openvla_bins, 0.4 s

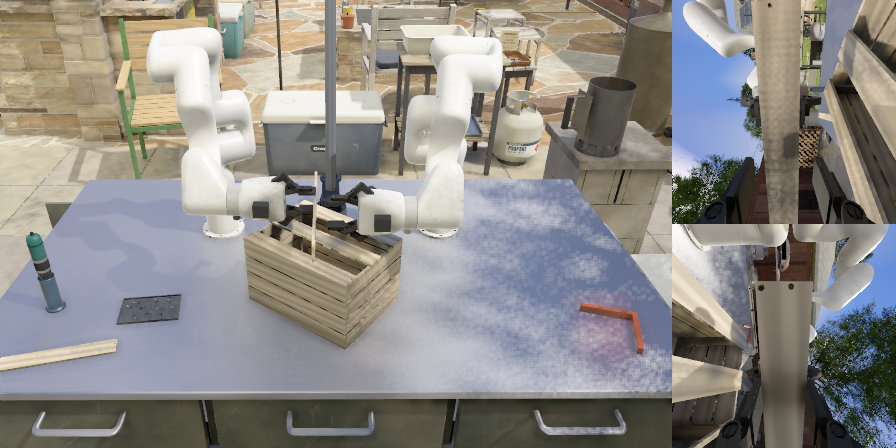R -71 -55 1360, 100 1 2, 2 -83 -55, 41. L 2 -25 1321, -100 0 -1, 0 85 53, 58. Camera 976, 0 -85 -53

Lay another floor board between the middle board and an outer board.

130 128 132 124 129 126 94 128 128 128 128 128 128 166
